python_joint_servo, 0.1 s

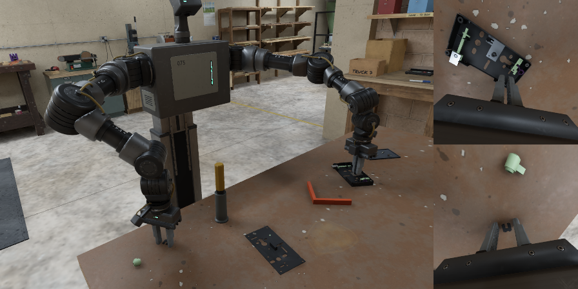R joints 88 45 -126 102 -53 -8 -159, 463 -362 12, 0 0 -100, -84 -54 0, 31. L joints 87 29 -121 50 -63 18 14, 634 407 57, 0 0 -100, 98 -22 0, 7. Torso joints 739. Base. Camera 1142 -629 624, -75 53 -39, 59 80 -5
right.servo_j([1.543, 0.793, -2.204, 1.773, -0.933, -0.143, -2.771])
right.gripper.move(0.031)
left.servo_j([1.520, 0.507, -2.111, 0.877, -1.093, 0.316, 0.239])
left.gripper.move(0.007)
torso.move(0.739)
base.move(0.000, 0.000, 0.000)

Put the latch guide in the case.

right.servo_j([1.541, 0.792, -2.204, 1.770, -0.931, -0.143, -2.772])
right.gripper.move(0.029)
left.servo_j([1.519, 0.506, -2.112, 0.874, -1.093, 0.318, 0.238])
left.gripper.move(0.009)
